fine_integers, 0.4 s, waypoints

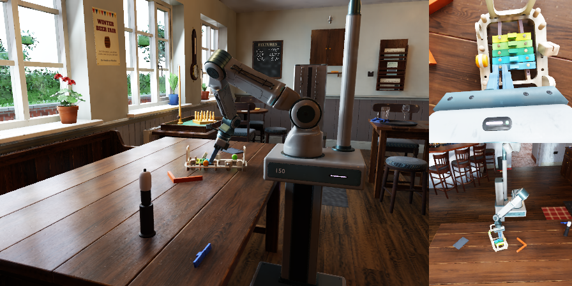R -141 -452 50, 13 -42 -90, -96 -29 0, 6. Base. Camera 1333 96 444, -92 -33 -19, -34 94 0
-14127,-45153,5006,22701,-16751,5306,632,0,0,0

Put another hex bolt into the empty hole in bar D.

-13982,-44761,4881,22709,-16748,5291,547,-5,0,-2
